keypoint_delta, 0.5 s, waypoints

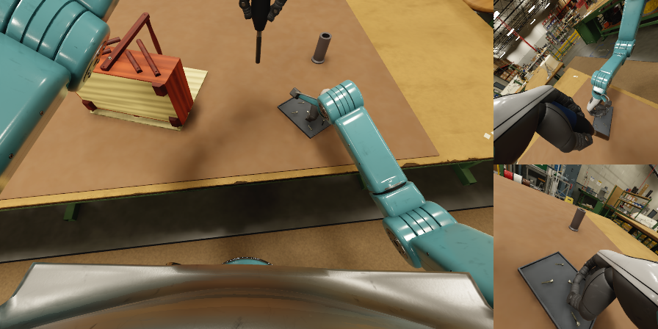R 193 510 432, -22 96 15, 58 0 81, 0, tips 18 41 105, 19 54 106, 6 45 63. L 33 218 431, 4 100 2, -100 3 6, 25, tips 17 -18 124, 25 -58 125, 6 -57 125. Base. Camera 1277, 0 89 46, 100 0 0

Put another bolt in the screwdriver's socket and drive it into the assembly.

R500486500500501500500501500t500505498i501495498m500500500 L500499500515500499485501501t500485497i498507498m499510495 B500500500
